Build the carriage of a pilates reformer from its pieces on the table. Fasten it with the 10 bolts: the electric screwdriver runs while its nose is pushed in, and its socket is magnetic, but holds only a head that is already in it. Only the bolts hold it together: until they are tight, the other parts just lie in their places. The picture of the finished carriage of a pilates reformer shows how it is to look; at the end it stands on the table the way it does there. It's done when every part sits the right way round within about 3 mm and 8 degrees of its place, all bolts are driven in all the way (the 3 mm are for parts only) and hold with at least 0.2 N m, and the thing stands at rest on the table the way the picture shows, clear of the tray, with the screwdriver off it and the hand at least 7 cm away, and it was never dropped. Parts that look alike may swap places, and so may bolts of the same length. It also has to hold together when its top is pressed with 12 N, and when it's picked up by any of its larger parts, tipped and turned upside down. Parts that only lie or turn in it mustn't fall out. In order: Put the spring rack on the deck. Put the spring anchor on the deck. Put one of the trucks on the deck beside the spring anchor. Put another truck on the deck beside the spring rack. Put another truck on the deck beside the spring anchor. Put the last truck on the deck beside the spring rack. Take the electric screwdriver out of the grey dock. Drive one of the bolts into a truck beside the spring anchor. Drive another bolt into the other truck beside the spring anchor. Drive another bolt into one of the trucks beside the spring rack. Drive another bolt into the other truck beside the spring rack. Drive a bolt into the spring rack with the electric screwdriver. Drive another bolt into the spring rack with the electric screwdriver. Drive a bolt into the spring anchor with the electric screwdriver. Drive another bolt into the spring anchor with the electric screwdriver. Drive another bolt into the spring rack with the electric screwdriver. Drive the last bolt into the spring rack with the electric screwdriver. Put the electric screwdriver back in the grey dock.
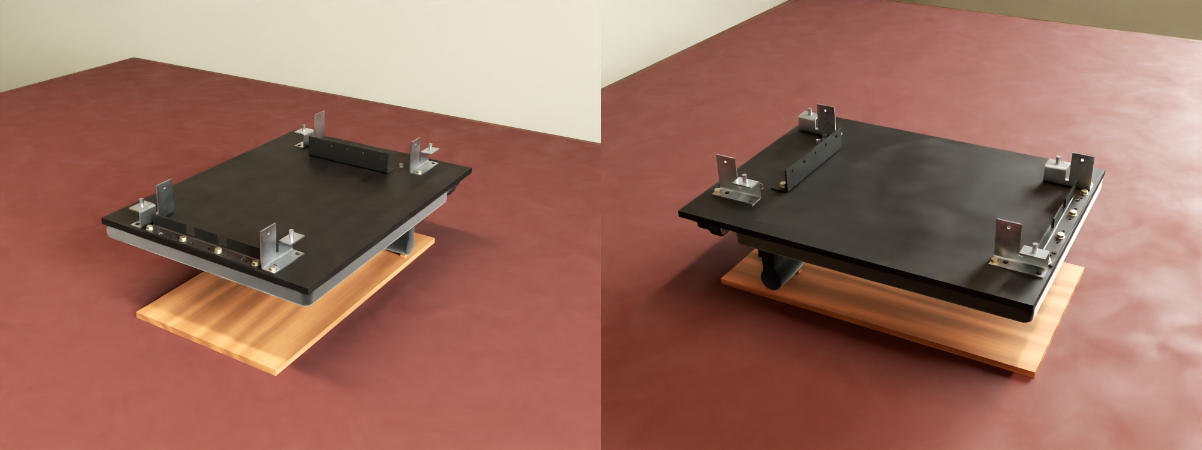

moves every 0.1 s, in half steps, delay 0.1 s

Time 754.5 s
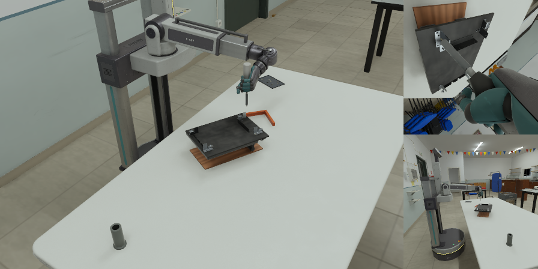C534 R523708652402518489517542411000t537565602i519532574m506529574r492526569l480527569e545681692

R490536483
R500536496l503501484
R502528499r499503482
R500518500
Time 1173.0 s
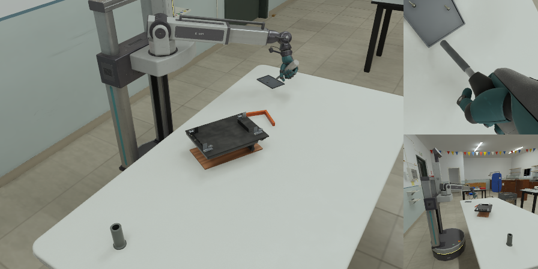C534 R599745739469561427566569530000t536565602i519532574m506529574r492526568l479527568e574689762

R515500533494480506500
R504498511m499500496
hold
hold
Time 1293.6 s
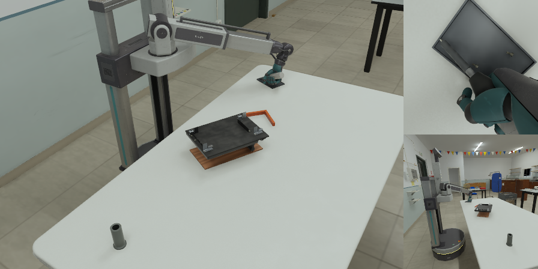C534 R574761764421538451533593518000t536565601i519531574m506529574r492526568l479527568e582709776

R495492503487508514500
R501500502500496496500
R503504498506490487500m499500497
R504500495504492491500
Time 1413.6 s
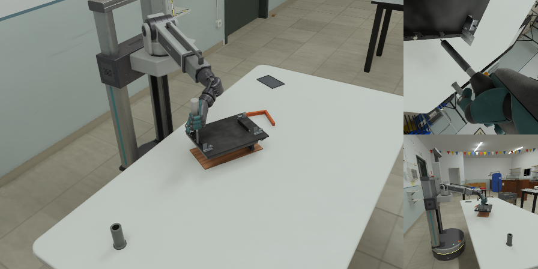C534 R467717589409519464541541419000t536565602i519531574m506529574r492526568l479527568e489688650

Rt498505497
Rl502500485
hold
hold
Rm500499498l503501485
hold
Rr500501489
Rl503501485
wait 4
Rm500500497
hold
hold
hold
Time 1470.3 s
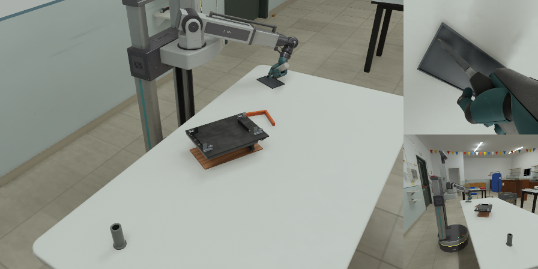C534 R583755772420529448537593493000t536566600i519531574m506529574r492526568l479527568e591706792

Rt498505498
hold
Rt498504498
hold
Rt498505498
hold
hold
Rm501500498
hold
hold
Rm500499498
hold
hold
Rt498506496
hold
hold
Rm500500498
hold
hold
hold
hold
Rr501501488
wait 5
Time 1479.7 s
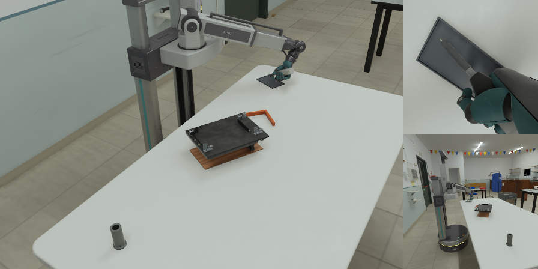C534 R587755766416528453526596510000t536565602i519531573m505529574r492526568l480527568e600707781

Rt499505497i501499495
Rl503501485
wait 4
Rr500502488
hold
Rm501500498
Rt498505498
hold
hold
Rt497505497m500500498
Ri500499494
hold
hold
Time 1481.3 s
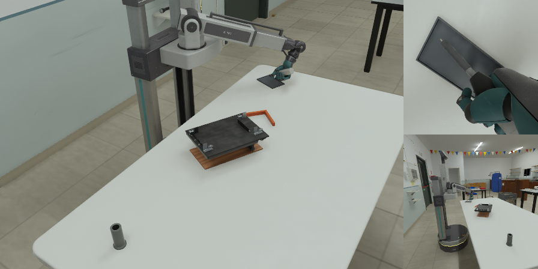C534 R587755766416528453526596510000t536565602i519532573m506529574r492526568l479527568e600707781

Rm499500498
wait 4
Rt497504497
Ri501498495
hold
Rm501500498
Rt498504498
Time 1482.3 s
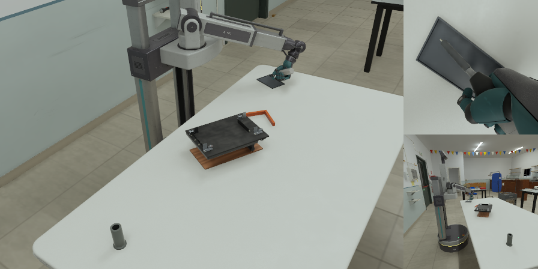C534 R587755766416528453526596510000t536565601i519531574m506529574r492526568l479527568e600707781

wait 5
Rt498504499r500501488
Rm500500498
Rt498504498i500499494
Rl502501485
hold
hold
hold
hold
Rl503501485
Rm499500498
hold
Ri501498494
hold
Rm500500498
hold
Rm501500498
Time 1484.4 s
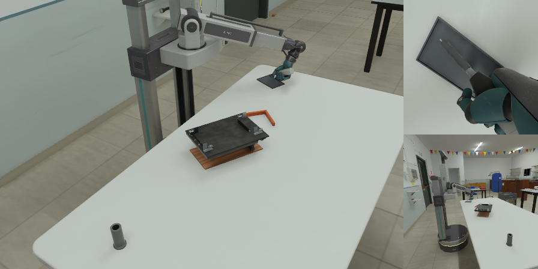C534 R587755766416528453526596510000t536565602i519531574m505529574r492526568l479527568e600707781

Ri501499494
Rr501501488l504501485
hold
hold
Rl503501485
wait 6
Rt499505497r500501488
hold
hold
Rm499500498
hold
hold
Rm500500498
hold
hold
hold
hold
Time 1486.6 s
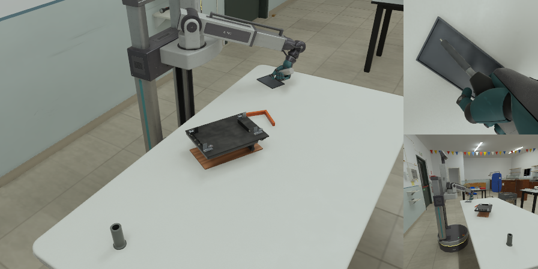C534 R587755766416528453526596510000t537565602i519531573m505529574r492526568l479527568e600707781

Rt497505497
hold
Ri500499495m501500498
hold
hold
Rt498504498
hold
Rm500500498
hold
Rl502501485
hold
hold
Rl503501485
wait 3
Rm499500498
hold
Rr500502488
hold
Rm500500498
hold
Rl504501485
hold
Rm501500498
Rl503501485
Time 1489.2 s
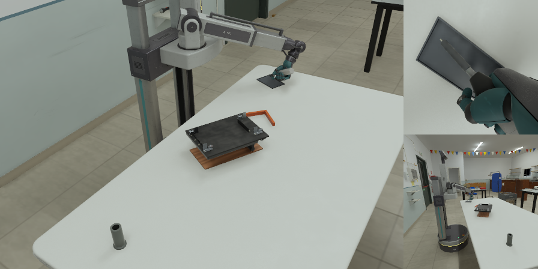C534 R587755766416528453526596510000t536565602i519532574m505529574r492526568l480527568e600707781

Ri501498494
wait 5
Rm500500498
hold
hold
hold
hold
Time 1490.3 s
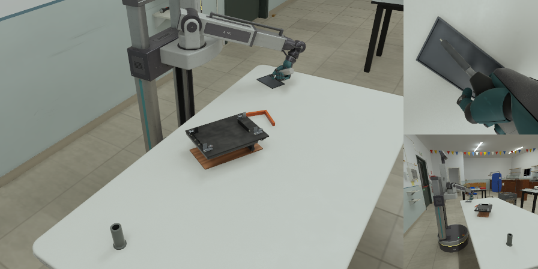C534 R587755766416528453526596510000t536565602i519531574m506529574r492526568l479527568e600707781

hold
Rr499501488
hold
hold
Rm499500498
hold
Rt497503498r500501488
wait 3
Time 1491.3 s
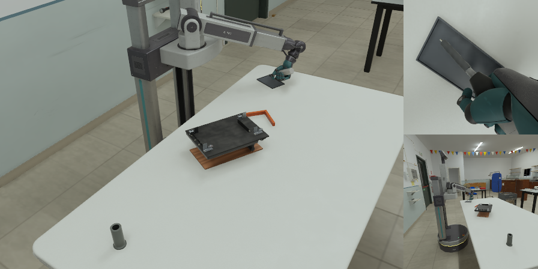C534 R587755766416528453526596510000t536565601i519531574m506529574r492526568l479527568e600707781

Rm501500498r501501488
hold
Rt498504499i500499494
hold
Rt498504498
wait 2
R500494496
R500482488501500497500i501499495
R500472472500504493500
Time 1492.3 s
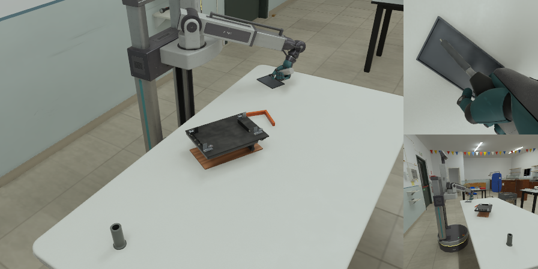C534 R587755766416528453526596510000t536565602i519531573m506529574r492526568l479527568e600707781

R499468447499506487500
R499468422497508483500
R498466404495510480500
R496464396496512477500
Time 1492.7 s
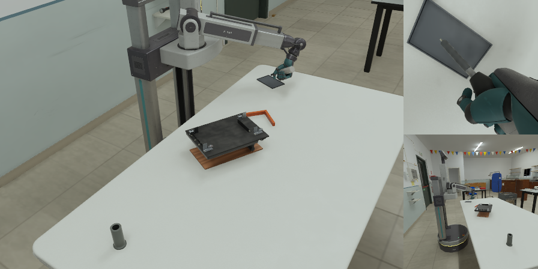C534 R586748754417535457535593507000t536565602i519531574m506529574r492526568l479527568e597700772

R492464394494510478500t498505498
R488466391491508477500
R484470392490508478500m500499498l502500485
R482470393490508478500
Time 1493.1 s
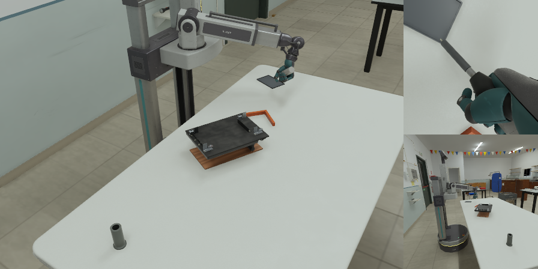C534 R584742731420546462550587500000t536565602i519531574m506529574r492526568l479527568e589690753

R478472395489508481500t498505497r500501487
R476472394487508482500l503501485
R474472395487508482500
R470472397486506483500i501499494
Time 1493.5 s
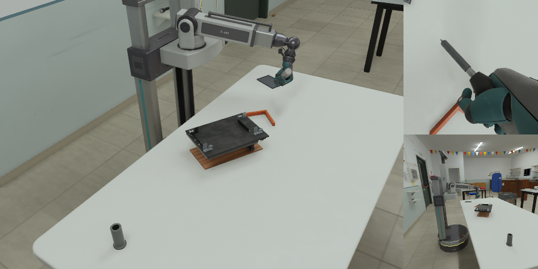C534 R580737709424553464560579489000t536565602i519531574m506528574r492526568l479527568e580684736

R469472398484506484500l503501485
R467472399485506486500m500500498
R465470400483506487500
R464470401483506487500
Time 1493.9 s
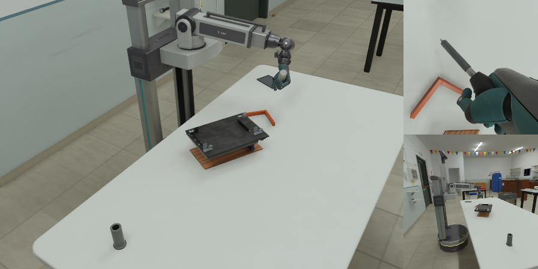C534 R573731688427558463567570478000t536565602i519532573m506528574r492526568l479527568e570679722

R460470403482504489500t498505496
R456472400483504491500l504501485
R453474402482504492500r500502488
R449476404482504492500m499501498
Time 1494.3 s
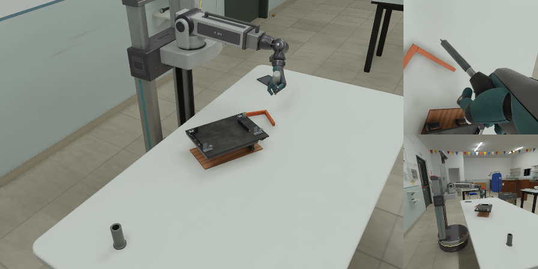C534 R564725667430558459571562467000t536566601i519532573m506528574r492526568l480527568e561675709

R449476407482504492500l503501485
R445474409481504495500t498504498
R442474411482504497500
R440476412482502497500
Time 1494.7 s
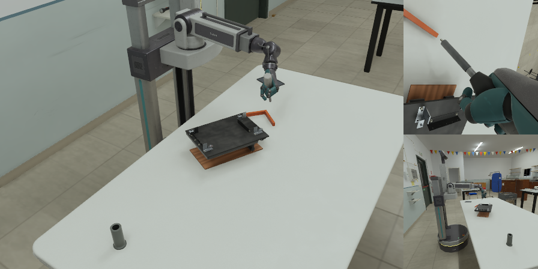C534 R552720648431556454572554456000t536566601i519532573m505529574r492526568l479527568e550673698

R438478413481502499500m501500498
R436478417482502501500
R431478420482502501500t498504499
R427478422482502501500
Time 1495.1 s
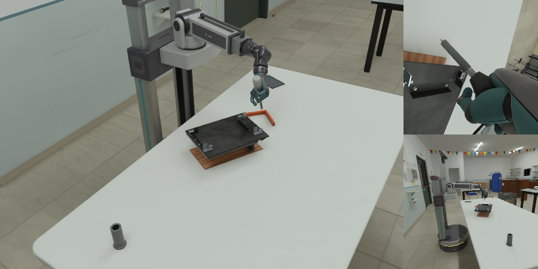C534 R538715629430550450571548448000t536566601i519532573m506529574r492526568l479527568e540673687

R425480426483502503500
R423482427484502505500t498504498m500499499
R422484429484502505500
R420484433485502506500t498504497i500499495
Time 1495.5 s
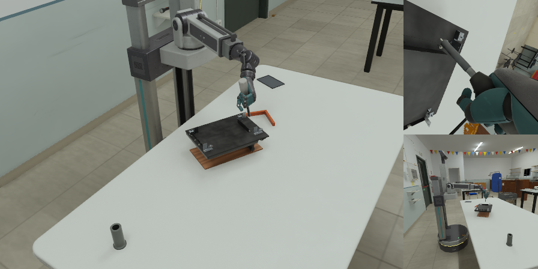C534 R522711613427542446569543441000t537565602i519532573m506529574r492526568l479527568e528673677

R417484437485500506500
R414486439488500507500
R411486443488502507500
R409488446489502509500
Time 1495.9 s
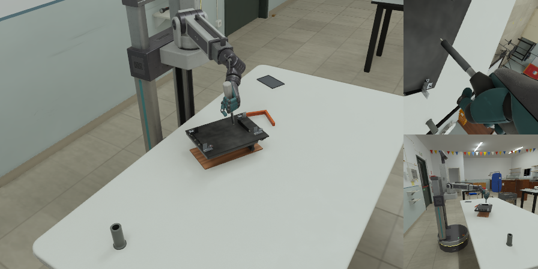C534 R503708600425534444566540436000t536565601i519532573m506529574r492526568l479527568e515675669

R406492450490500510500
R410496457490500510500
R418500466492500509500m500500498
R432504475495500507500
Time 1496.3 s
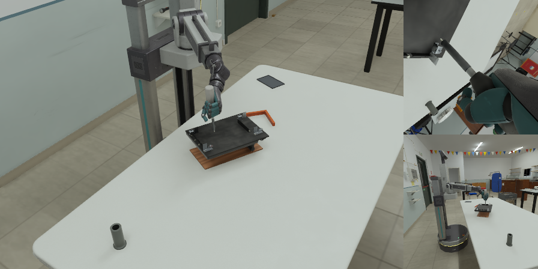C534 R483706590422524442562539432000t536565601i519532573m506529574r492526568l479527568e501677661

R452504484498500504500
R472502491499502503500l502501485
R489500497
R500500500500500500500
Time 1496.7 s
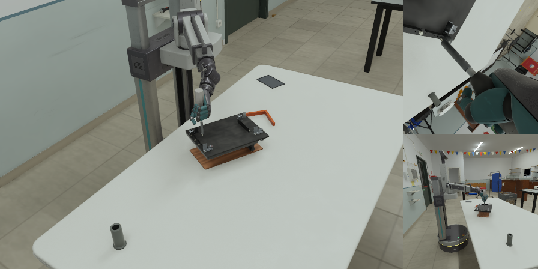C534 R473707587421520442560540431000t536565601i519532573m506529574r492526568l479527568e493679658

Ri501498495
Rl503501485
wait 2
Rt497504498
hold
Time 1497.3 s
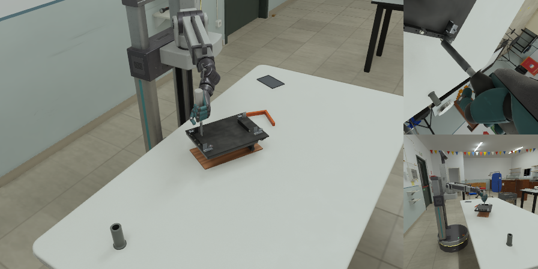C534 R473707587421519442560540431000t537565601i519531574m506529574r492526568l479527568e493680659

R502498499502500499500m500501499r500501488
hold
hold
Ri500499494
Rl503501485
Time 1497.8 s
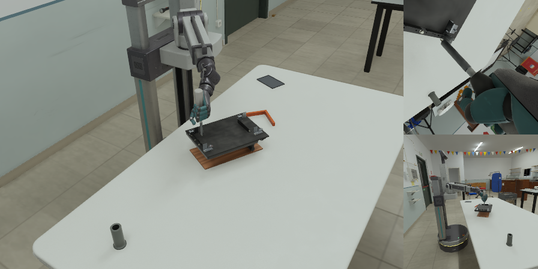C534 R473707587421519442560540431000t536565602i519531574m506529574r492526568l479527568e492680658

Rm500500498
hold
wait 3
Rm500499498
hold
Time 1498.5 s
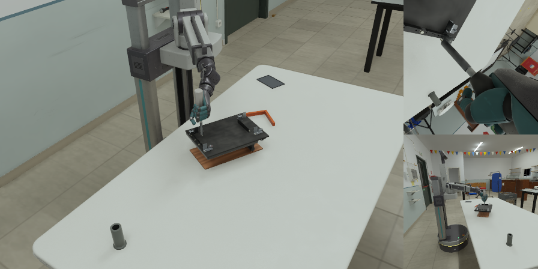C534 R473707587421519442560540431000t536565602i519531573m506529574r492526568l480527568e492679658

Ri501499494
hold
hold
Rt498503498
hold
hold
hold
Rm500500499
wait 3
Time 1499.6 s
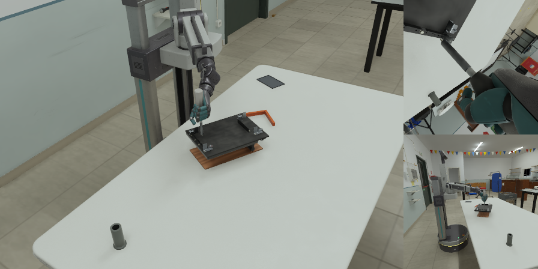C534 R473707587421519442560540431000t536565601i519531573m505529574r492526568l480527568e492679658

hold
hold
Rt499504498
Ri501499495
hold
hold
Rl504501485
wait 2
